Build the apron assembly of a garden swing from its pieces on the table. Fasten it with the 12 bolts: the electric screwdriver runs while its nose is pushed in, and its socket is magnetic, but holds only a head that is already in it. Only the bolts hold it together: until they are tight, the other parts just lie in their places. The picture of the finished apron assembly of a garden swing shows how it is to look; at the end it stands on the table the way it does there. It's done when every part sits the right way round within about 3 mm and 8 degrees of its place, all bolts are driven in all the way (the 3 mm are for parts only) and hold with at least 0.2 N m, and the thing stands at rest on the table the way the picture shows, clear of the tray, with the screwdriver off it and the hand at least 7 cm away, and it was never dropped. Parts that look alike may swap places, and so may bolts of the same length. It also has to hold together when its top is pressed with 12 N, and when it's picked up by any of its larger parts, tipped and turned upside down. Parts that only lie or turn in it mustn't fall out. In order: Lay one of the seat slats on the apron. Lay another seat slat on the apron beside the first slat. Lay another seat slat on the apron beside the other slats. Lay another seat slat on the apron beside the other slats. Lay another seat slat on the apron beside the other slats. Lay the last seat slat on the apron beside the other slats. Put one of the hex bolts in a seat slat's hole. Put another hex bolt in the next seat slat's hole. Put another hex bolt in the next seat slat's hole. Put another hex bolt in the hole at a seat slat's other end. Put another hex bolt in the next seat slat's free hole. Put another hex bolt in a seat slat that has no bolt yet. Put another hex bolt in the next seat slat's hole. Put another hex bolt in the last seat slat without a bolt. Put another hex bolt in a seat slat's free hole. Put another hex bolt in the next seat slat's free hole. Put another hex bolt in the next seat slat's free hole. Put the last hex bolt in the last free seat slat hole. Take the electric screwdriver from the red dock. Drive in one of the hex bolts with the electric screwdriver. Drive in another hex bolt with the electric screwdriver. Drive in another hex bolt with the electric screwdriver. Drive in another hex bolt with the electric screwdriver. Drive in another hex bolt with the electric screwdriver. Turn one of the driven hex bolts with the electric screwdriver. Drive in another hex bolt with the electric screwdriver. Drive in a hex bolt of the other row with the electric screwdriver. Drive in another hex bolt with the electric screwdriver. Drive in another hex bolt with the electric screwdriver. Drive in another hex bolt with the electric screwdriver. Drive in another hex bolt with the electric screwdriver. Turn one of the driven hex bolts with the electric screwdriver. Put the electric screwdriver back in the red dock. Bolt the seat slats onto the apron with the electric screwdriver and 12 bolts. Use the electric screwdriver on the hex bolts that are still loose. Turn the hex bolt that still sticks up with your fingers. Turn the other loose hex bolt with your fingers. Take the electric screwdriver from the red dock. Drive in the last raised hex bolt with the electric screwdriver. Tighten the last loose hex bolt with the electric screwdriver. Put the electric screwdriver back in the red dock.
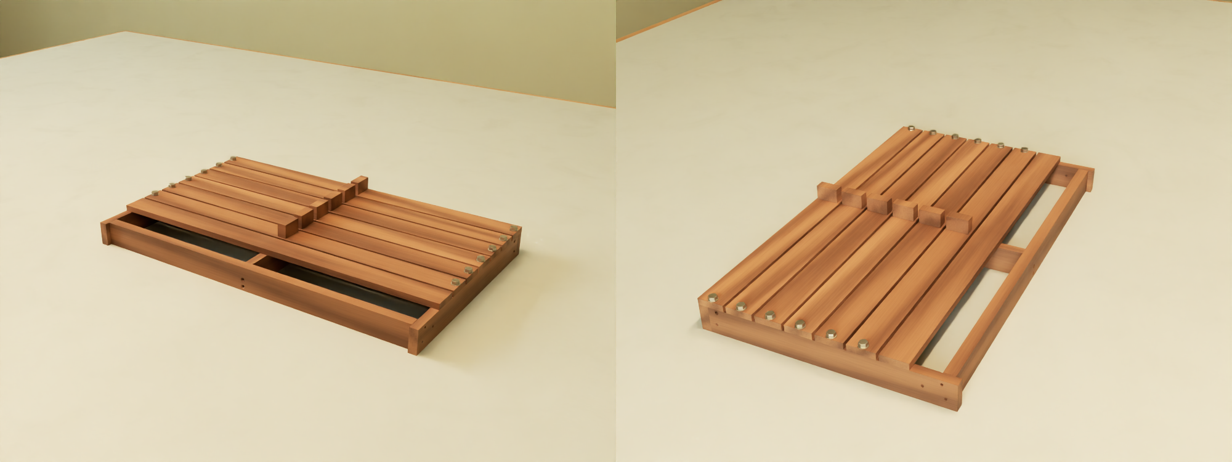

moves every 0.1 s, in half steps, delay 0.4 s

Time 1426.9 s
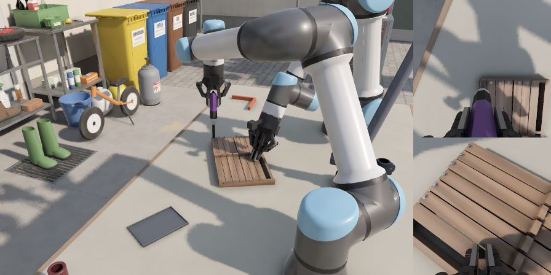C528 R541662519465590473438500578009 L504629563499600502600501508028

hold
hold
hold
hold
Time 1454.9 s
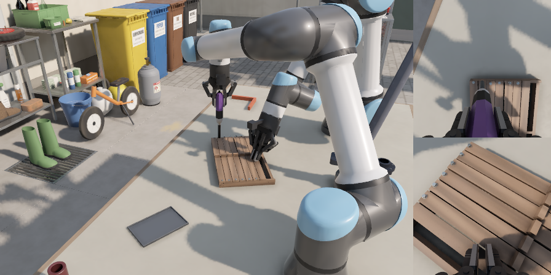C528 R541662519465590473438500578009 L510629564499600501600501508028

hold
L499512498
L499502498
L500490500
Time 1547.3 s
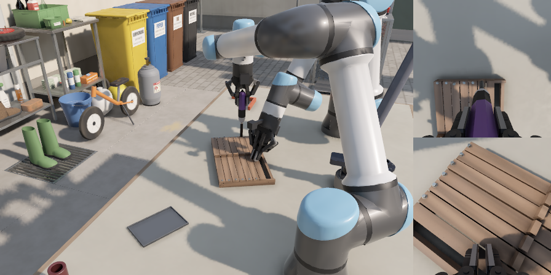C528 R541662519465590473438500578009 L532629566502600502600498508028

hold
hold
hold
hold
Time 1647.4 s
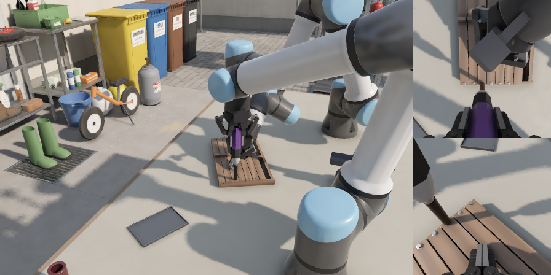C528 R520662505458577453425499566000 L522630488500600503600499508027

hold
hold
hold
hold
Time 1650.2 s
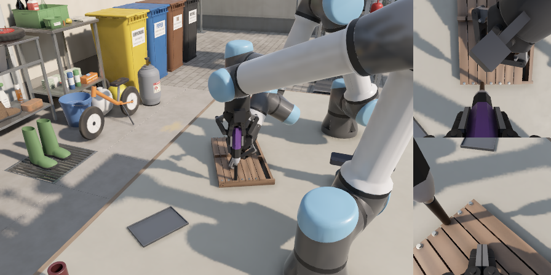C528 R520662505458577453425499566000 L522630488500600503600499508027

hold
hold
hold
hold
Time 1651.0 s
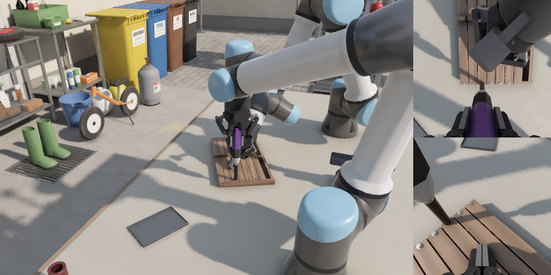C528 R520662505458577453425499566000 L522630488500600503600499508027

hold
hold
hold
hold
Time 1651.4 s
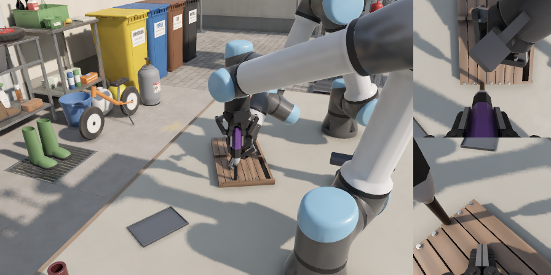C528 R520662505458578453425500566000 L522630488500600503600499508027

L502510499
L502506499
L502504499
L500504500
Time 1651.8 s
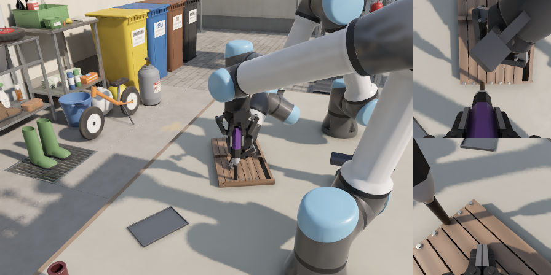C528 R520662505458577453425499566000 L522630488500600503600499508027

L500504500
hold
L502502499
hold
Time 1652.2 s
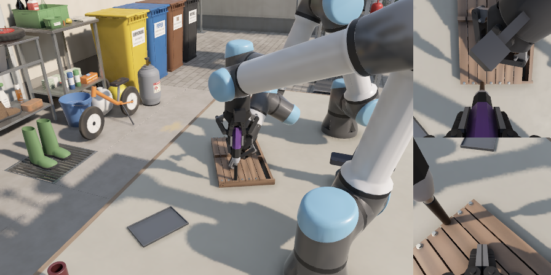C528 R520662505458577453425499566000 L522630488500600503600500508027

hold
hold
hold
hold
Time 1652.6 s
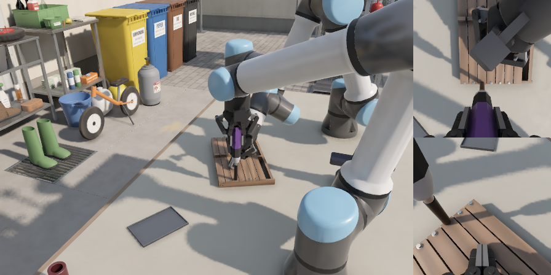C528 R520662505458577453425499566000 L522629488500600503600499508027

hold
hold
hold
hold
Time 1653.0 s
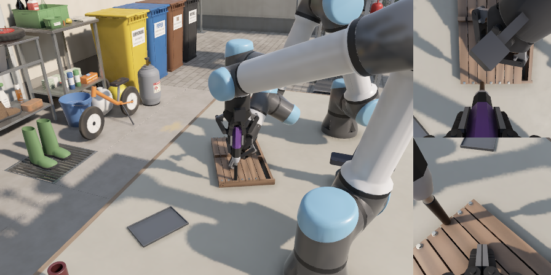C528 R520662505458577453425499566000 L522629488500600503600500508027

hold
hold
hold
hold
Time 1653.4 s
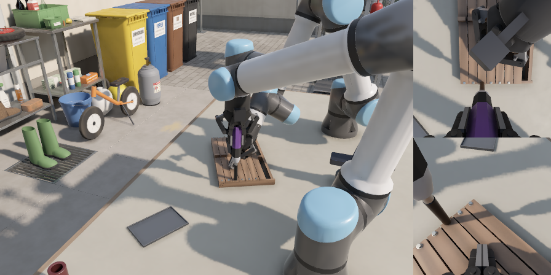C528 R520662505458577453425499566000 L522629488500600503600500508027

hold
hold
hold
hold
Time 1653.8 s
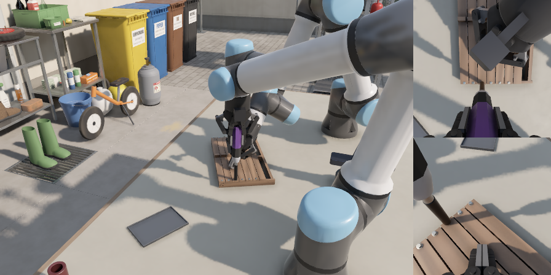C528 R520662505458577453425499566000 L522629488500600503600499508027

hold
hold
hold
hold
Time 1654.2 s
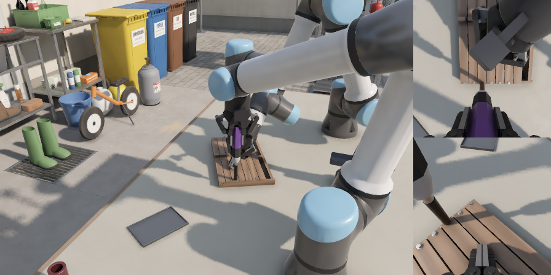C528 R520662505458577453425499566000 L522629488500600503600500508027

hold
hold
hold
hold
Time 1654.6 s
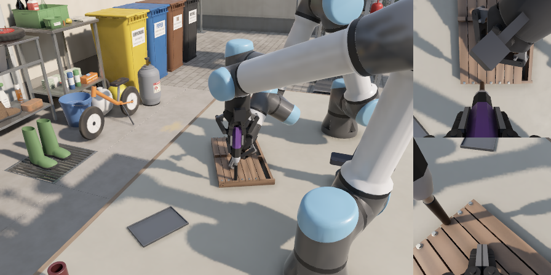C528 R520662505458577453425499566000 L522630488500600503600500508027

hold
hold
hold
hold
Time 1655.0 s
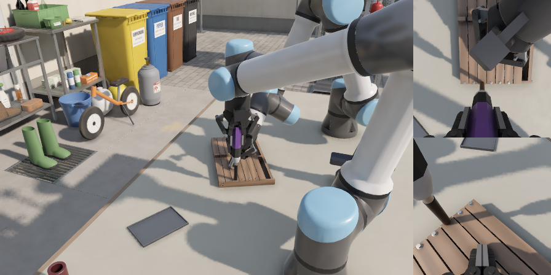C528 R520662505458577453425499566000 L522629488500600503600500508027

hold
hold
hold
hold
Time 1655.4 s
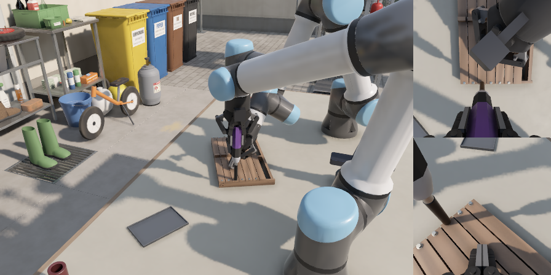C528 R520662505458577453425499566000 L522629488500600503600499508027

hold
hold
hold
hold
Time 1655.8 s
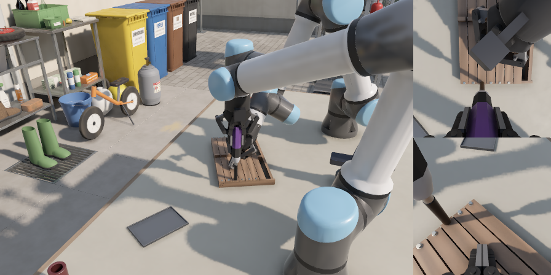C528 R520662505458577453425499566000 L522629488500600503600499508027

hold
hold
hold
hold
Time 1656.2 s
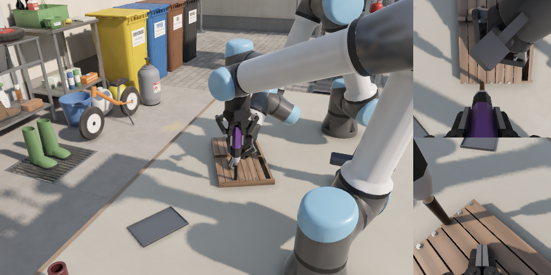C528 R520662505458577453425499566000 L522629488500600503600499508027

hold
hold
hold
hold
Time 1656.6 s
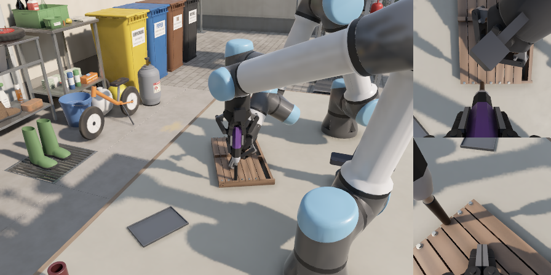C528 R520662505458577453425499566000 L522629488500600503600499508027

hold
hold
hold
hold
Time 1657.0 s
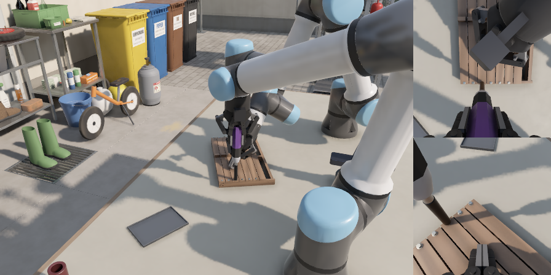C528 R520662505458577453425499566000 L522629488500600503600499508027

hold
hold
hold
hold
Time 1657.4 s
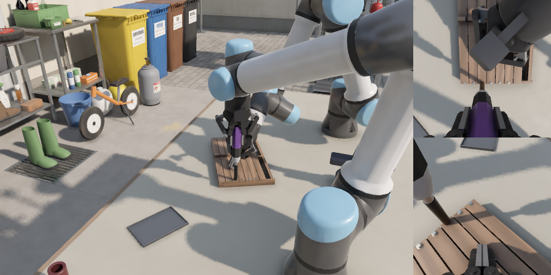C528 R520662505458577453425499566000 L522630488500600503600500508027

hold
hold
hold
hold
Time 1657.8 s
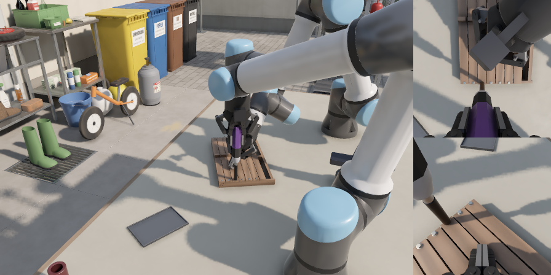C528 R520662505458577453425499566000 L522629488500600503600500508027

hold
hold
hold
hold
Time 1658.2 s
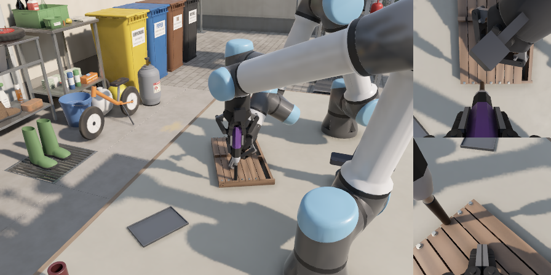C528 R520662505458577453425499566000 L522629488500600503600500508027

hold
hold
hold
hold
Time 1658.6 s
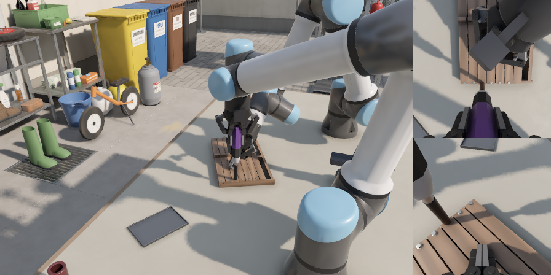C528 R520662505458577453425499566000 L522629488500600503600500508027

hold
hold
hold
hold
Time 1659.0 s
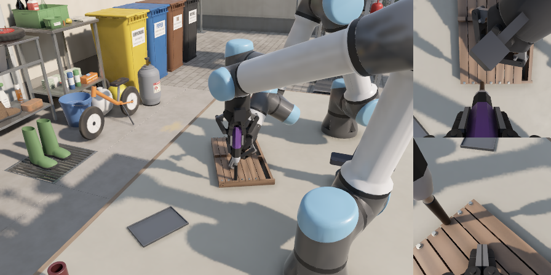C528 R520662505458577453425499566000 L522629488500600503600499508027

hold
hold
hold
hold
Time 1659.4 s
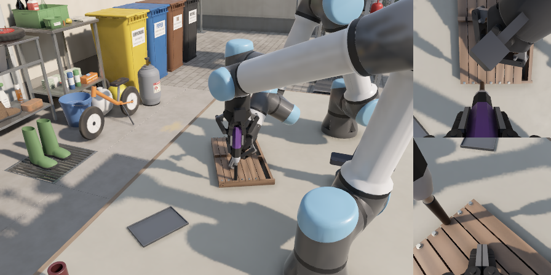C528 R520662505458578453425499566000 L522629488500600503600500508027

hold
hold
hold
hold
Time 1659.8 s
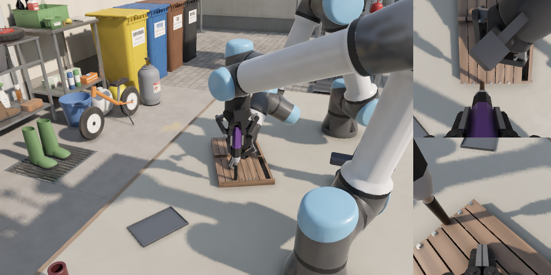C528 R520662505458577453425499566000 L522629488500600503600500508027

hold
hold
hold
hold
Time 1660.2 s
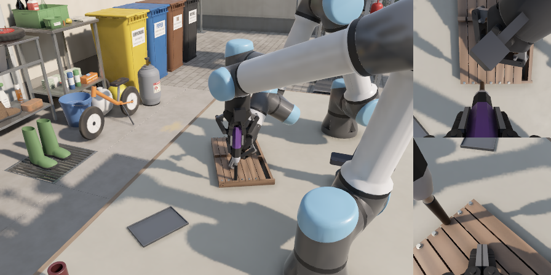C528 R520662505458577453425499566000 L522629488500600503600500508027

hold
hold
hold
hold
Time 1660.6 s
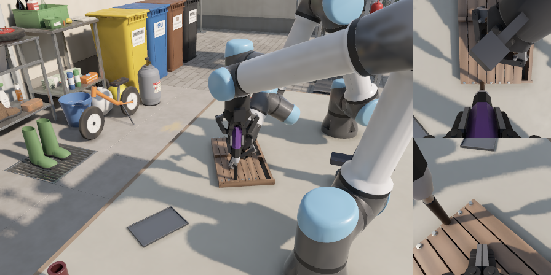C528 R520662505458577453425499566000 L522629488500600503600500508027

hold
hold
hold
hold
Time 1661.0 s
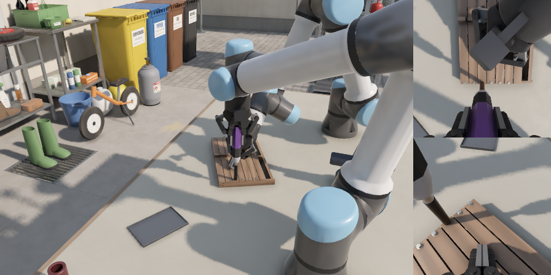C528 R520662506458577453425499566000 L522629488500600503600500508027

hold
hold
hold
hold
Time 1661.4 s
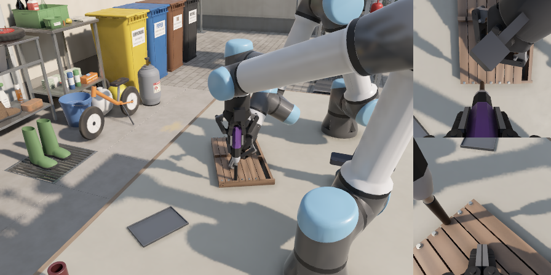C528 R520662506458578453425499566000 L522630488500600503600500508027

hold
hold
hold
hold
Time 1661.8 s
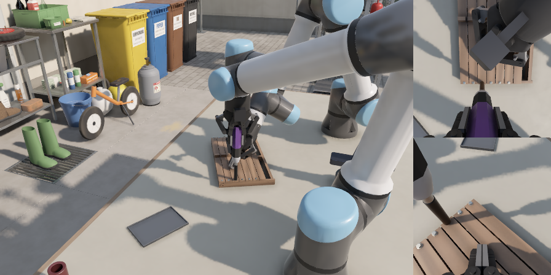C528 R520662506458577453425499566000 L522630488500600503600500508027

hold
hold
hold
hold
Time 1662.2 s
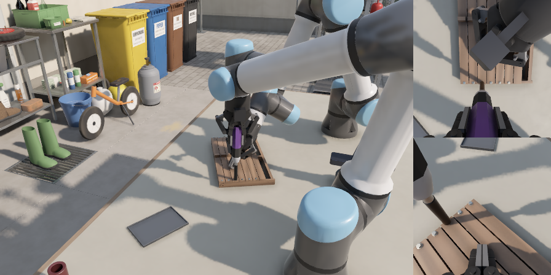C528 R520662506458577453425499566000 L522629488500600503600500508027

hold
hold
hold
hold
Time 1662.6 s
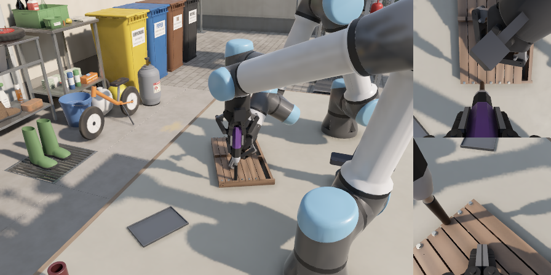C528 R520662506458578453425499566000 L522629488500600503600500508027

hold
hold
hold
hold
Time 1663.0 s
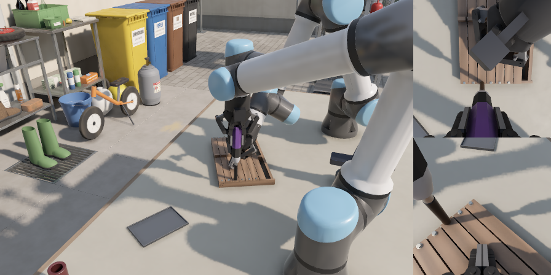C528 R520662506458577453425499566000 L522629488500600503600500508027

hold
hold
hold
hold
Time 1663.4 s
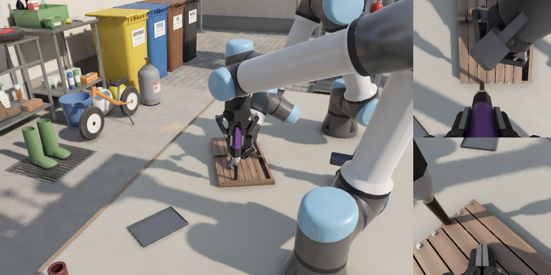C528 R520662506458577453425499566000 L522629488500600503600500508027

hold
hold
hold
hold
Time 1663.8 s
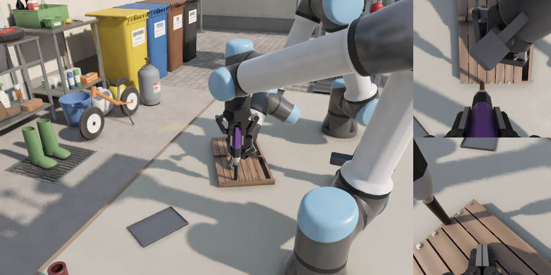C528 R520662506458577453425499566000 L522629488500600503600500508027

hold
hold
hold
hold
